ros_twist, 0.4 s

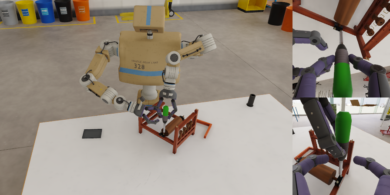R 501 81 210, 19 95 -24, 98 -19 0, 46, tips 0 -32 130, 0 31 131. L 503 105 223, 41 -9 -91, 20 98 -1, 23, tips 0 21 145, 0 -19 145. Base. Camera 1480 51 1006, -83 -4 -56, -5 100 1

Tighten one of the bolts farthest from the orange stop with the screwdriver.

right_twist: {linear: {x: 0.001, y: 0.000, z: -0.015}, angular: {x: 0.00, y: 0.00, z: 0.00}}
right_gripper: {position: 0.046}
right_thumb: {thumb_x: 0.000, thumb_y: 0.000, thumb_z: 0.000}
right_index: {index_x: 0.000, index_y: 0.000, index_z: 0.000}
left_twist: {linear: {x: 0.003, y: -0.004, z: -0.013}, angular: {x: 0.01, y: -0.02, z: 0.02}}
left_gripper: {position: 0.008}
left_thumb: {thumb_x: 0.000, thumb_y: 0.000, thumb_z: 0.000}
left_index: {index_x: 0.000, index_y: -0.002, index_z: 0.002}
cmd_vel: {linear: {x: 0.000, y: 0.000}, angular: {z: 0.000}}
